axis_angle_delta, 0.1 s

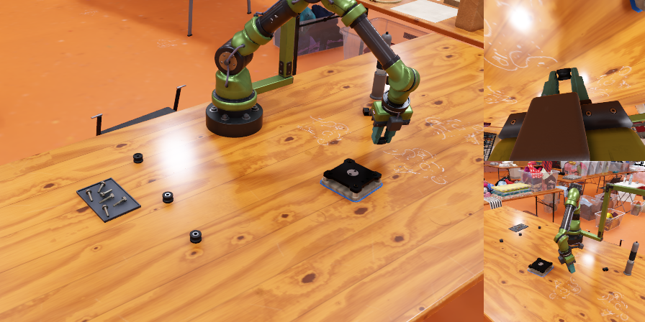R 359 237 47, -30 16 -94, -47 -88 -1, 25. Camera 1199 -852 815, -68 50 -54, 59 81 1

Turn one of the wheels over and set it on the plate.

position: 1.6 -0.3 0.0; rotation: -0.46 -0.86 -0.23 8.8; gripper: 0.0
